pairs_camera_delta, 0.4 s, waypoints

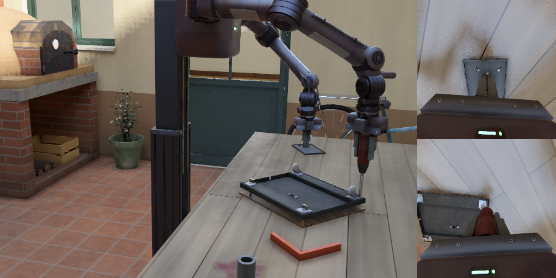R 471 46 1492, -1 96 26, 68 20 -71, 35. L 436 26 2206, -1 97 23, 99 -2 12, 2. Base. Camera 1367, 1 -97 -26

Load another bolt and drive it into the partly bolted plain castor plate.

R: position x=+0 y=+3 z=+1 rotation rx=-0.1 ry=-0.1 rz=+0.0 grip=-35 | L: position x=+1 y=+1 z=+0 rotation rx=-0.1 ry=+0.0 rz=-0.1 grip=-2 | base forward=+0 left=+0 turn_left=+0.0
